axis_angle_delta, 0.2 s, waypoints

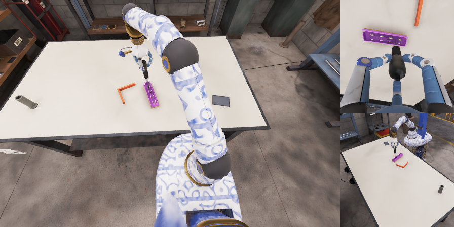R 585 270 210, 4 1 -100, 100 -6 4, 29, tips 0 -22 146, 17 11 146, -22 12 146. Base. Camera 5 148 701, 48 -2 -88, -5 -100 0

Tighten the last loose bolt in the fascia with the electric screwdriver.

position: -0.1 -0.1 0.1; gripper: 1.4; thumb: -0.2 2.0 -0.9; index: -2.1 -0.9 -1.2; middle: 3.0 -1.9 -1.9
